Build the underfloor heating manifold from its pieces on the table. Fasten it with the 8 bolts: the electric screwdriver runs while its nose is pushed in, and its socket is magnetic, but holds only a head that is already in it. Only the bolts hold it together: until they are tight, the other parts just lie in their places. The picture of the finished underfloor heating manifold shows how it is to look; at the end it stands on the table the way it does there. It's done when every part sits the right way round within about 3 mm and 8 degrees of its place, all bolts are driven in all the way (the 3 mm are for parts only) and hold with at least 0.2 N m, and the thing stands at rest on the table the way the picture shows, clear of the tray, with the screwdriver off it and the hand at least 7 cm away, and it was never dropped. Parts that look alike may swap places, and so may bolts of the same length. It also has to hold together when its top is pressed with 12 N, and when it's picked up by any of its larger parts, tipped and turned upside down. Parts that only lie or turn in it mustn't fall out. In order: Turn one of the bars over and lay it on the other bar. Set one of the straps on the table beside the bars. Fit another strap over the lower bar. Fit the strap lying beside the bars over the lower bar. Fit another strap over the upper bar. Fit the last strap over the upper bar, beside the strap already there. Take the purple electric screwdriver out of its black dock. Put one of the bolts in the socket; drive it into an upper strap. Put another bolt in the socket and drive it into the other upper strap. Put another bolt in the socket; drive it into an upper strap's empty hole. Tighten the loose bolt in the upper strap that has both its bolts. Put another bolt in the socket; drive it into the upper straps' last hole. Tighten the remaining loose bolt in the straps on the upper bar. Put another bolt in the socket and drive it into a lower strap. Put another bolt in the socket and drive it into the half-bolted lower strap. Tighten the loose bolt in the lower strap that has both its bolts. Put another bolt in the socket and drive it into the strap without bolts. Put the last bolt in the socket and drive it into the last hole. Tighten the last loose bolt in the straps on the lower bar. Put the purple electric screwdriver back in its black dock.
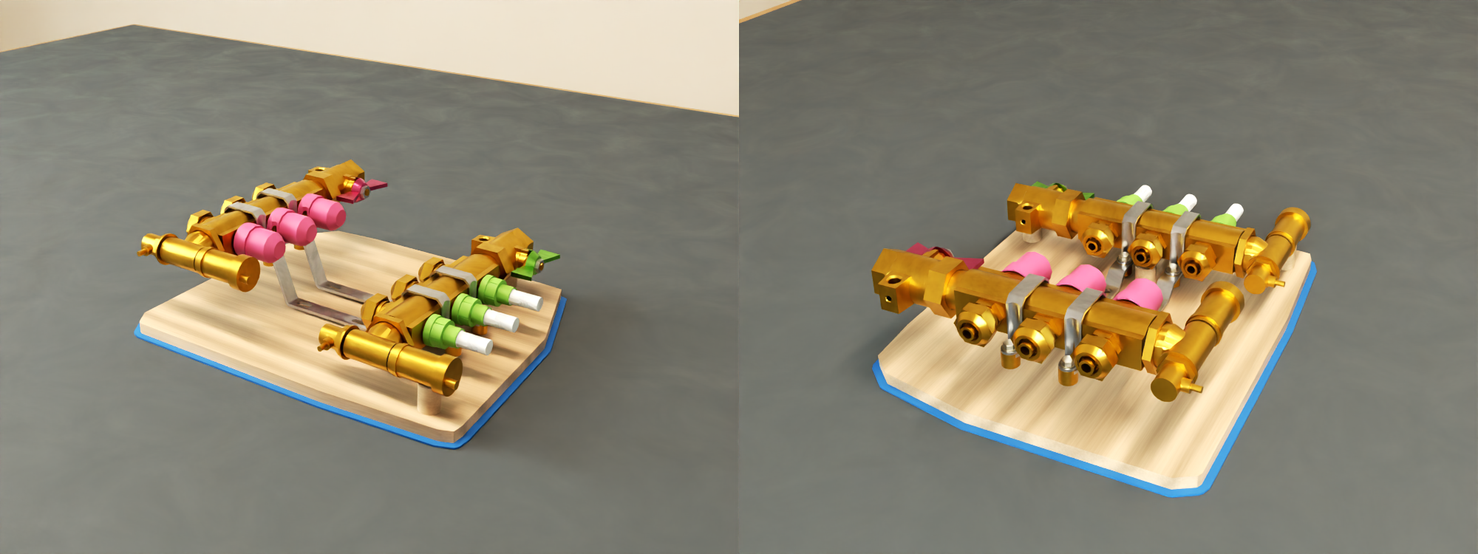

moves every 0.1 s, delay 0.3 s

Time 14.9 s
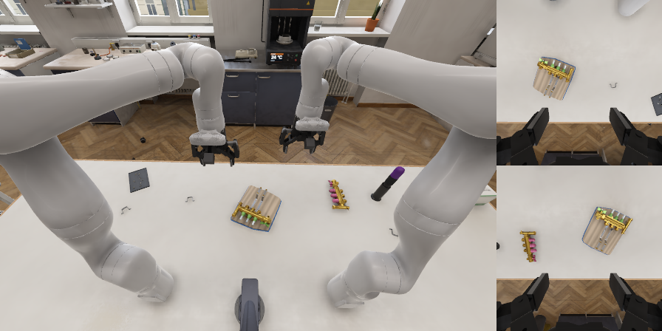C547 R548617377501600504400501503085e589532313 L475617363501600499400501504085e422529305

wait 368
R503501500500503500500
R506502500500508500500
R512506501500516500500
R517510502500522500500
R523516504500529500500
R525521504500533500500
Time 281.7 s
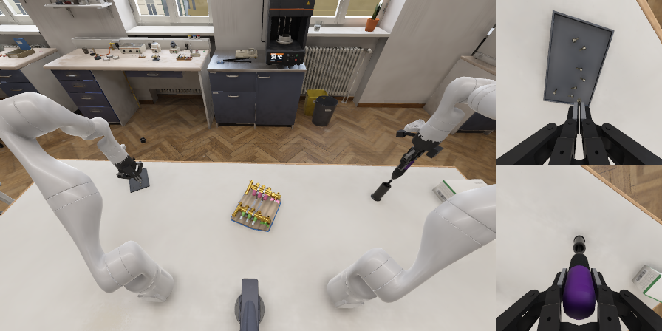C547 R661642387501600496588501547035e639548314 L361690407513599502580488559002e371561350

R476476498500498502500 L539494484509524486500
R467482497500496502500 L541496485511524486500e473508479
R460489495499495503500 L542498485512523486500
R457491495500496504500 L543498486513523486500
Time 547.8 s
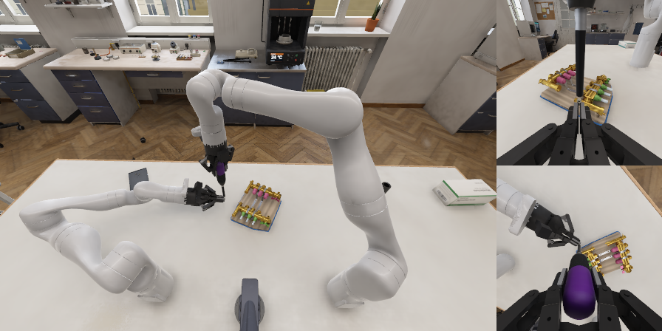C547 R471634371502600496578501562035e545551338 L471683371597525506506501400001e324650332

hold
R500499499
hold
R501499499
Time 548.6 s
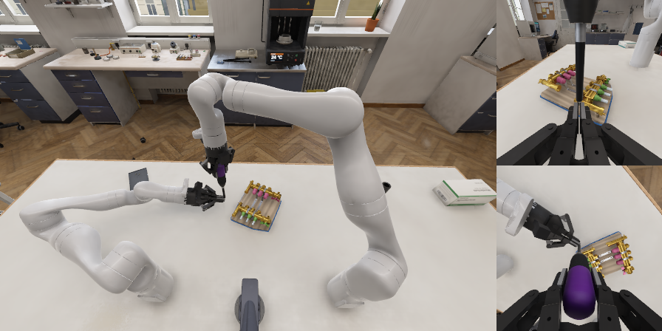C547 R472636371502600497578501562035e545551338 L471683371597525506506501400001e324650332

hold
R500499499
hold
hold
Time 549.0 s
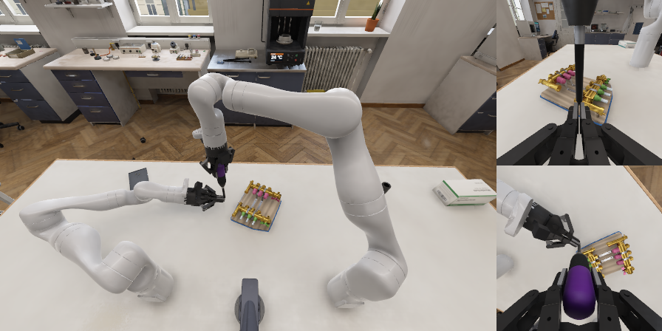C547 R471636371502600496578501562035e545551339 L471683371597525506506501400001e324650332

hold
hold
hold
hold
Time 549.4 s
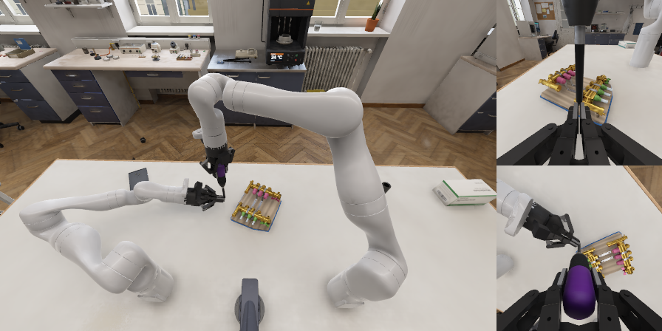C547 R471636371502600496578501562035e545551338 L471683371597525506506501400001e324650332

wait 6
L500500500500500500514
hold
hold
L499500500500500500487
L495500500
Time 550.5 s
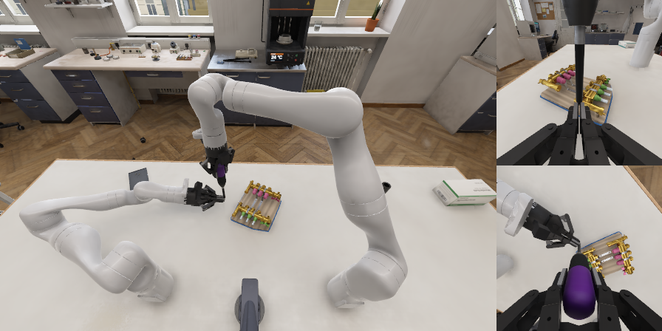C547 R471636371502600496578501562035e545551338 L471683371597525506506501400011e324650332

R500497500 L488500501499500500500
R501495500 L480500501498500501500
R504492498500498500500 L471499504497500504500
R510490495500496500500 L464498506494500507500
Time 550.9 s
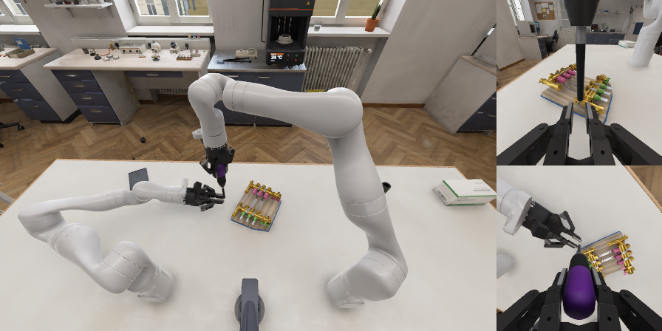C547 R471636371501600496578502562035e545551338 L470683371597525506506501400008e323650331

R518492490500493500500 L459499512491499510500
R526497486500490500500 L456499515488498512500
R533504483500487500500 L454500518487498514500
R538510481500485500500e536482487 L454501519486498515500
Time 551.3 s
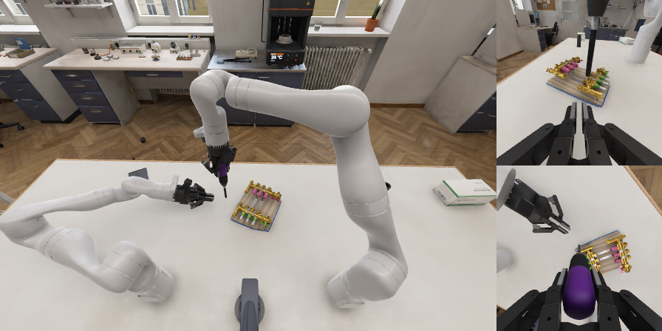C547 R474633370502600496575501566035e547550337 L456682373594532505507494400007e320644323

R538517480500485500500 L454501521486497516500
R536521481500485500500 L453501521486496517500
R530523484499488499500 L453501522486495517500e518451516
R524523488499491499500 L453503523486494518500
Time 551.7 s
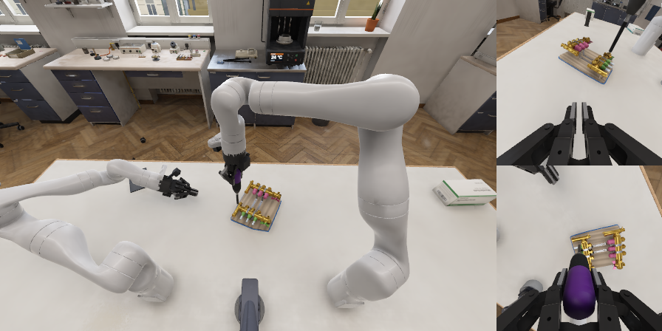C547 R489636361502600497561501579035e560542332 L437682381586551501514478404007e319621322

R516519492499493500500 L454504524486494519500
R510513496500496500500 L455503524487493519500
R504505499 L455503523487493519500e527471527
R501501499 L454502522488492520500
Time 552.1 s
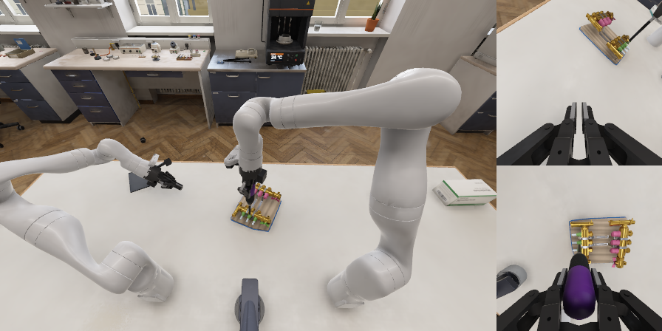C547 R501647355503600497547501589035e570538327 L416683390571571495529464411007e326601328

L454502522489492520500
L453502522489491520500
L452504522490491521500
L451504524491491522500e528496532
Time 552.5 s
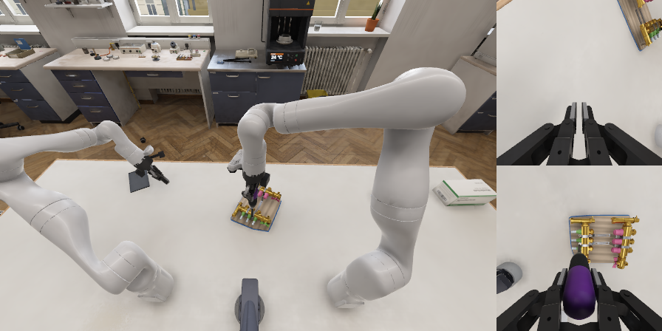C547 R503649354503600497545501589035e571538327 L397684400550586488549460423007e337588338

L451504524491490522500
L452506524492490522500
L454508524493490523500
L455510525494490523500
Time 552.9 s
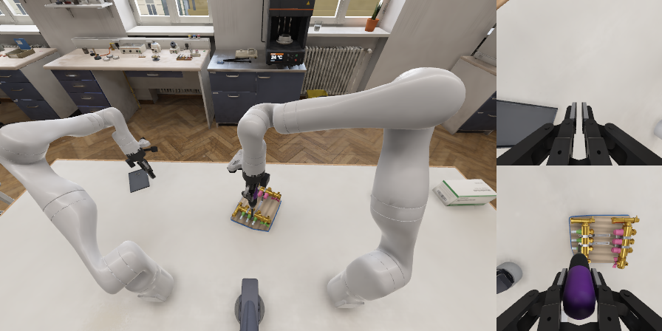C547 R502649354503600497545501589035e571538327 L376685409526594480570467437007e348583351

L459512522495492521500
L464512519496493518500
L474511514497495514500
L483509509499497509500
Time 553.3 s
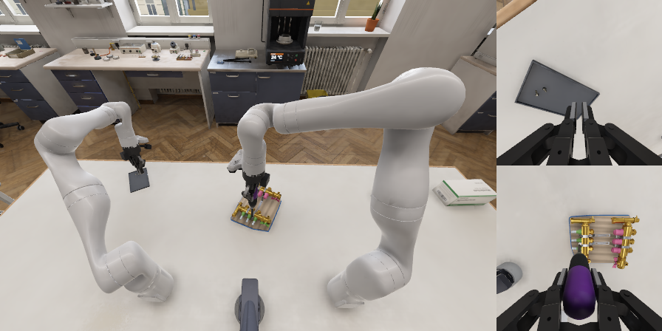C547 R502649354503600497545501589035e571538327 L356689419500596472586486452007e360589365

L491506505500499506500
hold
hold
hold
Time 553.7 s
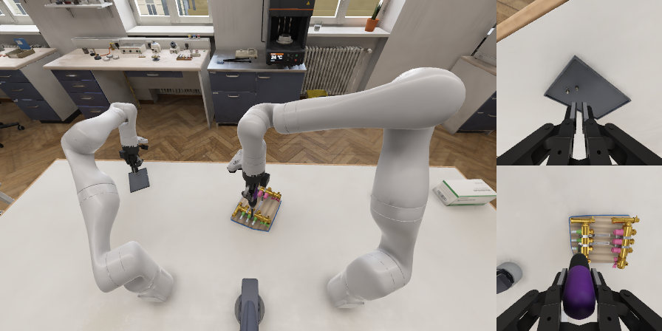C547 R502649354503600497545501589035e571538327 L346693424487594468591499458007e367598375

hold
hold
hold
hold
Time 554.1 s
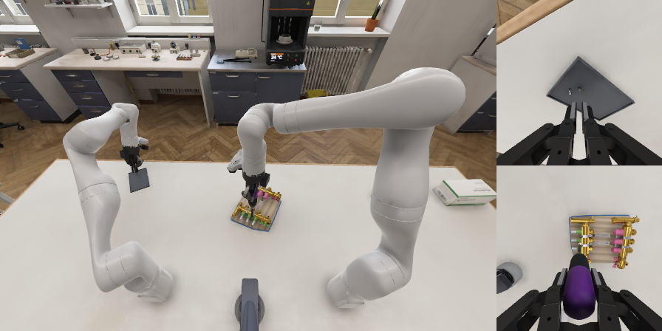C547 R502649354503600497545501589035e571538327 L346693424485594468591500458007e368598375

hold
hold
hold
hold
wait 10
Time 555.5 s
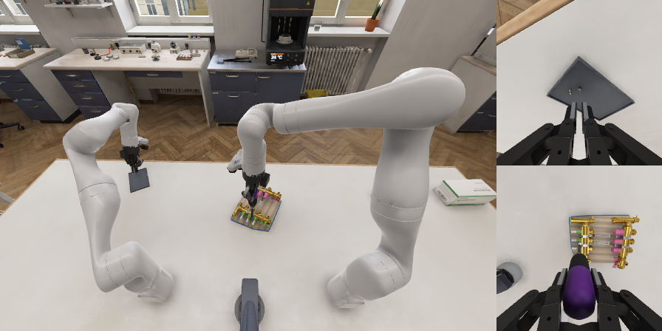C547 R502649354503600497545501589035e571538327 L346693424485594469591500458007e368598375

hold
hold
hold
hold
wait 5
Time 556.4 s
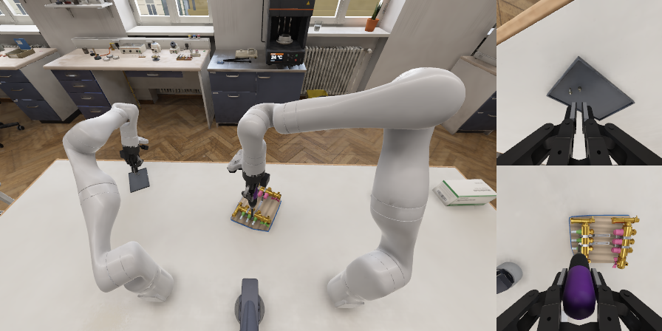C547 R502649354503600497545501589035e571538327 L346693424485594469591500458007e368598375

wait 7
R500501500
R501503501
R501506501
R500508501
R500508500
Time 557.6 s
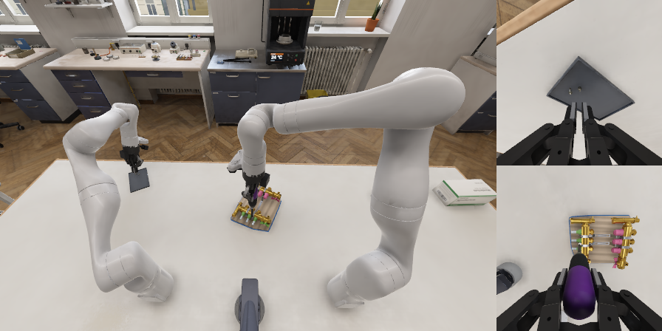C547 R502650354503600497545501589035e571538327 L346693424485594469591500458007e368598375

R500507500
R500504500
R500502500
R500501500
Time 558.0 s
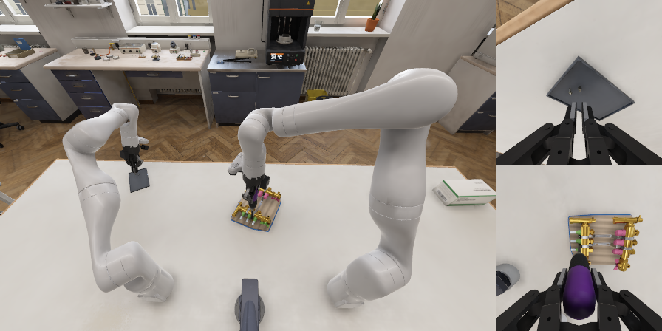C547 R503653354503600497545501589035e570538328 L346693424485594469591500458007e368598375

hold
hold
hold
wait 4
R501499500
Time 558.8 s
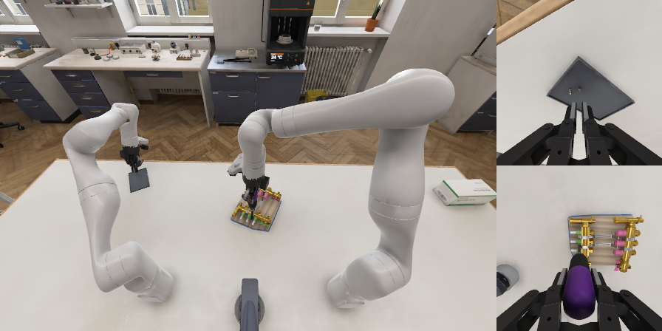C547 R502654354503600497545501589035e570539329 L346693424485594469591500458007e368598375

R501497500
R501496500
hold
R500499500
R500501500
R500502500
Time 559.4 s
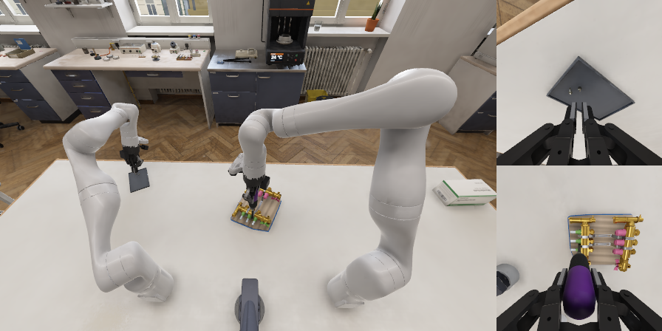C547 R503654354503600497545501589035e570538329 L346693424485594469591500458007e368598375

R500502500
hold
R500500500
hold
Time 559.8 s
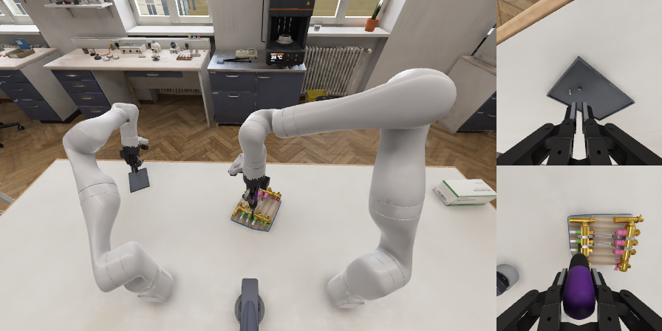C547 R503654354503600497545501589035e570539329 L346693424485594469591500458007e368598375

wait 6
R499499500
hold
R500501500
R500502500
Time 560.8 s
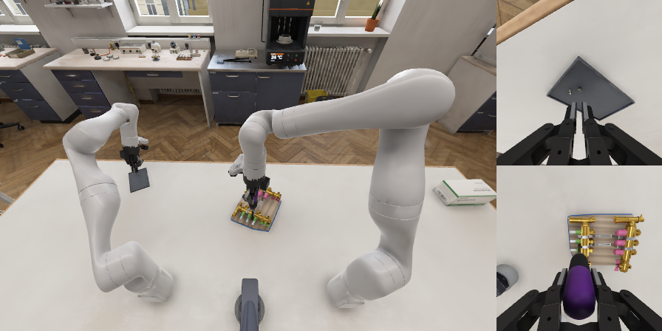C547 R503655354503600497545501589035e570539329 L346693424485594469591500458007e368598375

hold
hold
hold
hold
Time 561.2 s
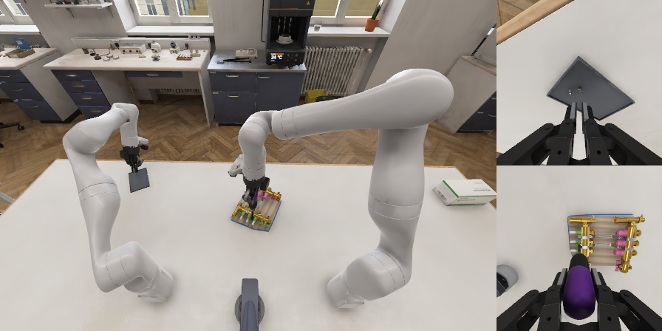C547 R503655354503600497545501589035e570539329 L346693424485594469591500458007e368598375

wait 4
R500501500
R501502500
R501504500
R502506500
R501506500
hold
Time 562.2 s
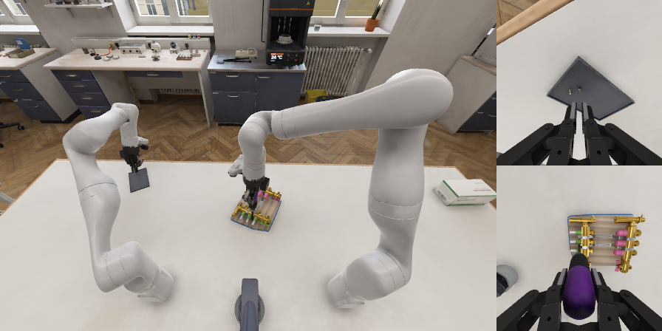C547 R503656354503600497545501589035e570539329 L346693424485594469591500458007e368598375

hold
hold
hold
R502505499
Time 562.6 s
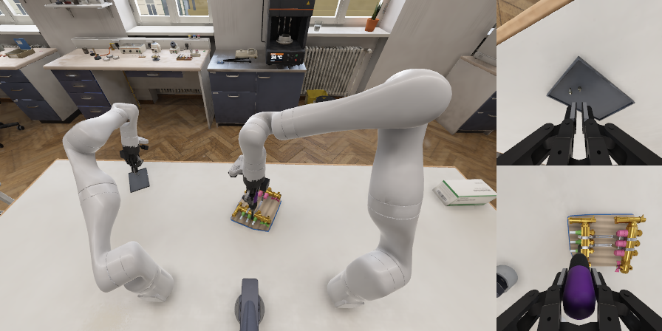C547 R503656354503600497545501589035e570539330 L346693424485594469591500458007e368598375

hold
R501504500
hold
R501504499
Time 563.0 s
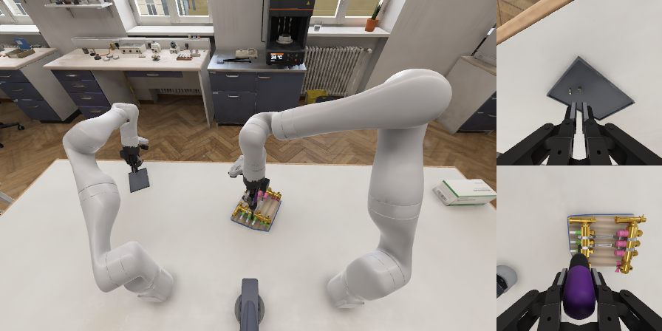C547 R503657354503600497545501589035e570539330 L346693424485594469591500458007e368598375

hold
hold
hold
hold
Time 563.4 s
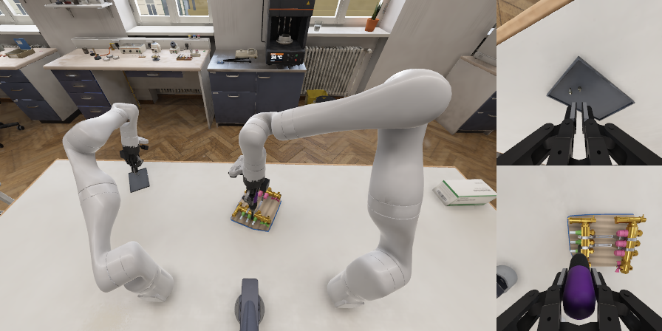C547 R503657354503600497545501589035e569539330 L346693424485594469591500458007e368598375

hold
R502505500
hold
hold
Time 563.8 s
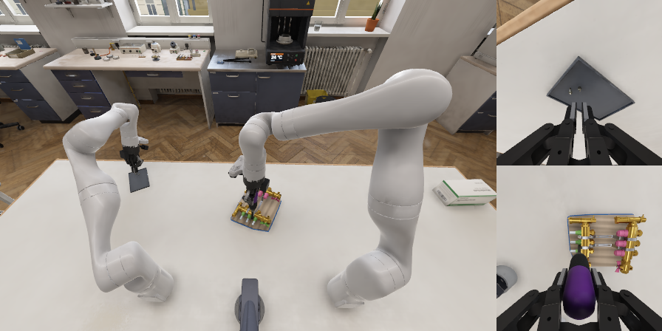C547 R503657354503600497545501589035e569539329 L346693424485594469591500458007e368598375

hold
hold
hold
hold
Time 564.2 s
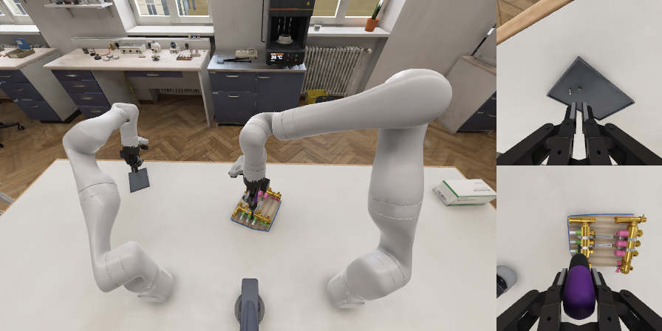C547 R503657354503600497545501589035e570539330 L346693424485594469591500458007e368598375

hold
hold
R501504499
R501505499
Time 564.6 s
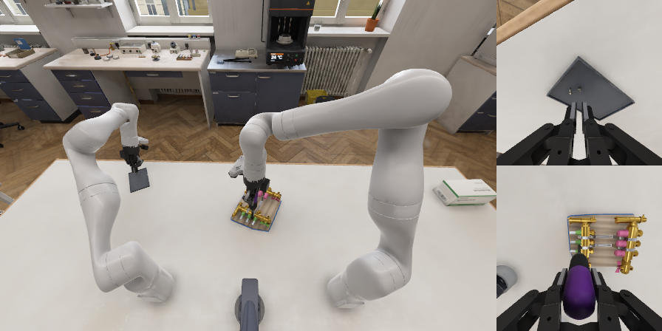C547 R503657354503600497545501589035e570539330 L346693424485594469591500458007e368598375

hold
hold
hold
hold
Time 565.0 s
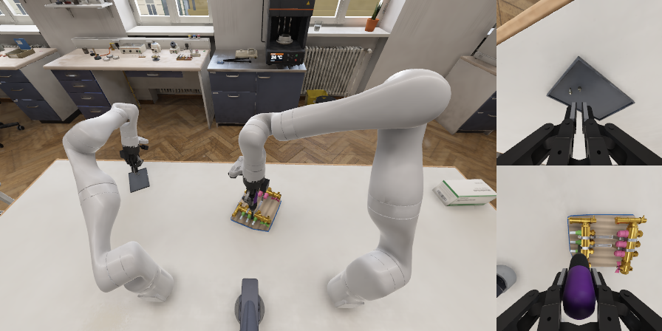C547 R503657354503600497544501590035e569539330 L346693424485594469591500458007e368598375

R501503500
R501500500
R501499500
R501499499
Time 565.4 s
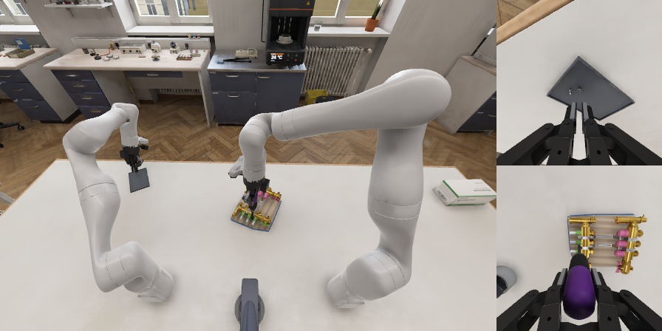C547 R503657354503600497545501589035e569539330 L346693424485594469591500458007e368598375

hold
hold
hold
hold
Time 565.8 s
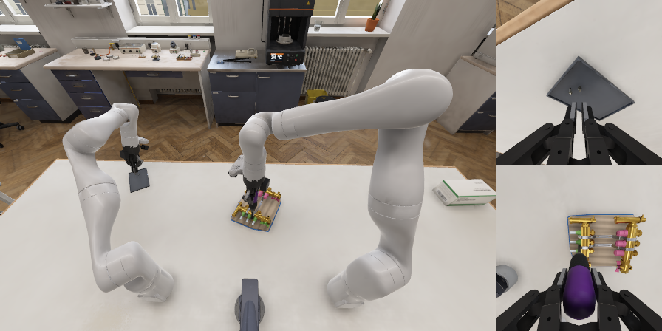C547 R503656354503600497545501589035e570539329 L346693424485594469591500458007e368598375

hold
hold
hold
hold
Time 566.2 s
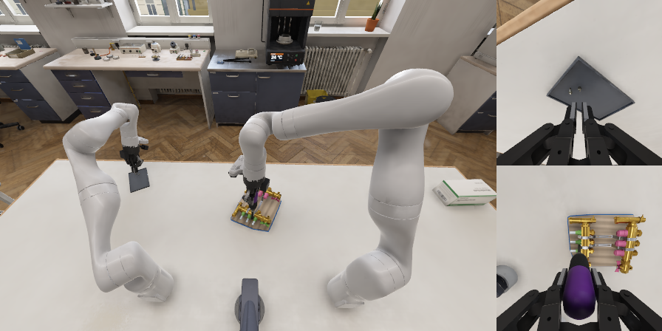C547 R503656354503600497545501589035e570539329 L346693424485594469591500458007e368598375

R500500500
hold
R500498500
R500495500
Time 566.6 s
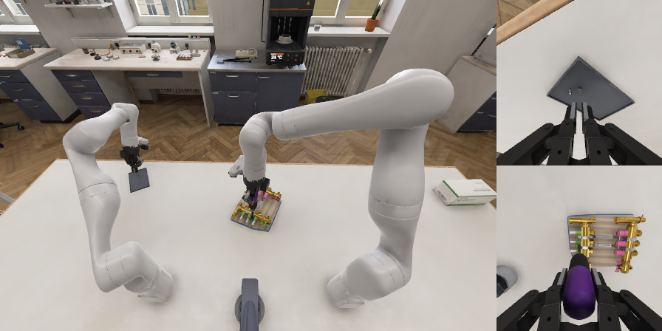C547 R503656354503600497545501589035e570539329 L346693424485594469591500458007e368598375

R500490500
R501484502
R501483504
R504487509
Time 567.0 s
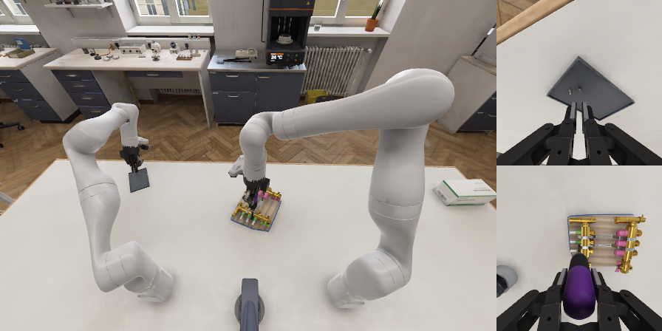C547 R503656354503600497545501589035e570539329 L346693424485594469591500458007e368598375

R506490514
R508494516
R507497515
R505500511
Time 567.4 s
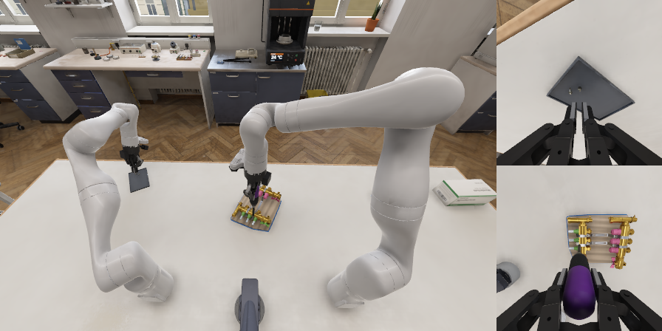C547 R504650357503600497545501589035e572538327 L346693424485594469591500458007e368598375

R503500506
hold
hold
hold
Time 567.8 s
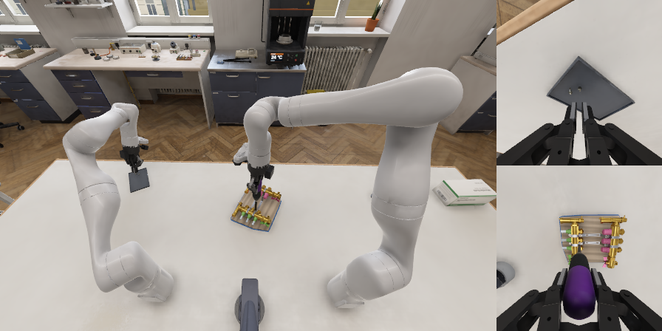C547 R507649362503600497545502589035e573538329 L346693424485594469591500458007e368598375

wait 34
R500501500
R500504500
R500508500
R500511500
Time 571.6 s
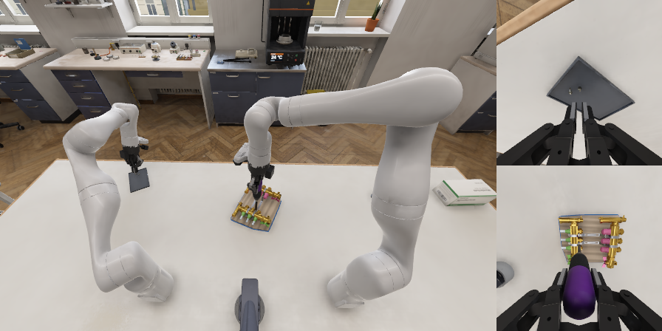C547 R507649362503600497545501589035e573538329 L346693424485594469591500458007e368598375

R500510500
R500508500
R500506500
R501506500
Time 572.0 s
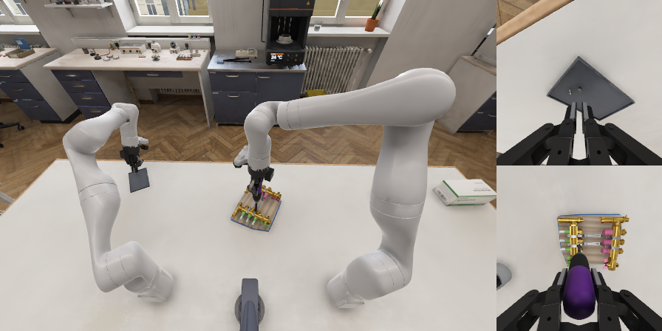C547 R507653362503600497545501589035e572539331 L346693424485594469591500458007e368598375

R501505500
R502507500
hold
R502505500
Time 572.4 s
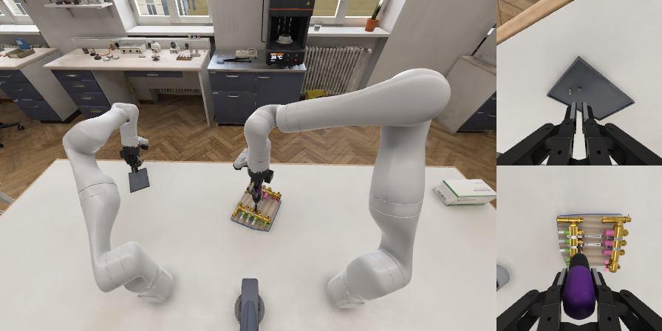C547 R507655362503600497545501590035e572540332 L346693424485594469591500458007e368598375

hold
R501506499
hold
hold
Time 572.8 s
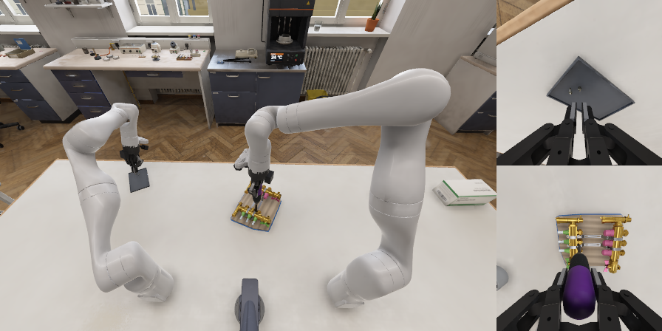C547 R507656362503600497545501590035e572540332 L346693424485594469591500458007e368598375

hold
hold
R501504500
hold
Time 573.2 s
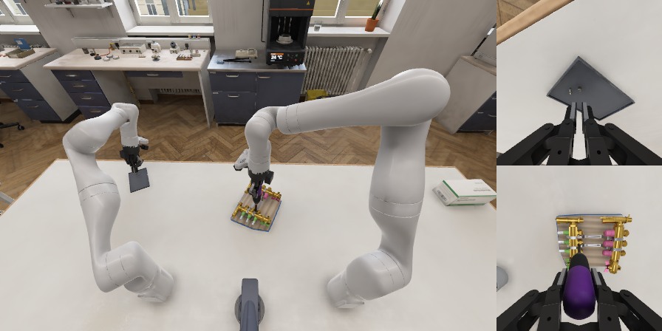C547 R507656363503600497545501589035e572540332 L346693424485594469591500458007e368598375

hold
hold
hold
hold
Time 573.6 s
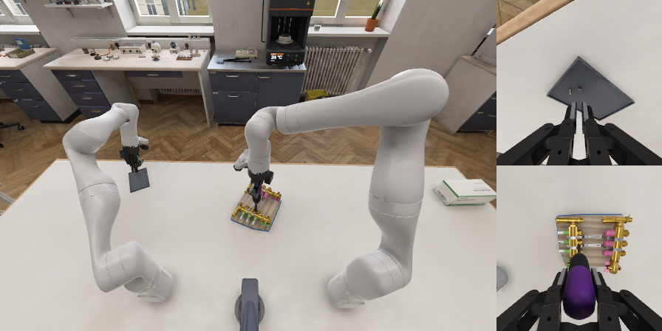C547 R507657363503600497545501589035e572540332 L346693424485594469591500458007e368598375

hold
hold
R501504499
R501505499
